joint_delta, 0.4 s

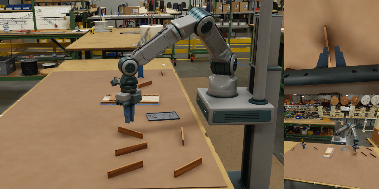R joints -60 49 -36 84 32 57 55, 530 357 64, 1 1 -100, -64 -77 -1, 15. Torso joints 430. Base. Camera 481 1630 547, 0 -96 -28, -100 1 -2

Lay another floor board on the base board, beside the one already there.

R491511505475499511518500 B500500500
